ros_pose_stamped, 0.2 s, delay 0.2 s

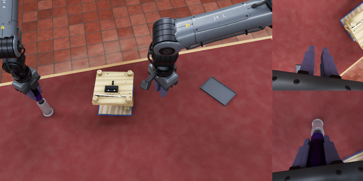R 564 -273 165, 0 0 -100, -100 0 0, 29. L 399 229 302, -1 0 -100, -42 -91 1, 18. Base. Camera 874 406 1078, -47 -28 -84, -46 89 -4
right_pose: {position: {x: 0.5640, y: -0.2734, z: 0.1655}, orientation: {x: -0.708, y: 0.707, z: 0.001, w: 0.001}}
right_gripper: {position: 0.0291}
left_pose: {position: {x: 0.3987, y: 0.2293, z: 0.3020}, orientation: {x: 0.976, y: -0.217, z: -0.003, w: 0.003}}
left_gripper: {position: 0.0179}
base: {forward: 0.0000, left: 0.0000, turn_left: 0.000}

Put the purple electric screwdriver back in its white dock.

right_pose: {position: {x: 0.5638, y: -0.2731, z: 0.1552}, orientation: {x: -0.708, y: 0.706, z: 0.000, w: 0.003}}
right_gripper: {position: 0.0191}
left_pose: {position: {x: 0.3991, y: 0.2293, z: 0.3021}, orientation: {x: 0.976, y: -0.217, z: -0.003, w: 0.003}}
